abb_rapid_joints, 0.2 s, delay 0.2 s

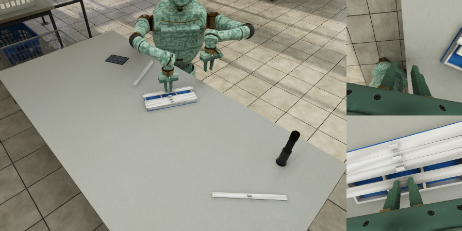R joints 116 13 -96 57 -118 109 -3, 683 -107 63, 0 0 -100, 20 -98 0, 17. L joints 119 36 -87 102 139 -119 129, 551 150 113, 0 0 -100, 37 -93 0, 30. Torso joints 128. Base. Camera 1830 -136 965, -72 3 -70, 6 100 -1
T_ROB_R: MoveAbsJ [116.2,13.2,-95.8,57.0,-118.0,108.7,-2.9], vmax, fine, tool0;
T_ROB_R: g_MoveTo 16.8;
T_ROB_L: MoveAbsJ [118.8,35.8,-86.8,101.8,138.8,-119.0,128.9], vmax, fine, tool0;
T_ROB_L: g_MoveTo 29.8;
Set_torso [128.1];
Set_base [0.0,0.0,0.0];

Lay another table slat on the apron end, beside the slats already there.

T_ROB_R: MoveAbsJ [114.6,12.7,-95.8,56.8,-118.5,106.8,-1.8], vmax, fine, tool0;
T_ROB_R: g_MoveTo 0.0;
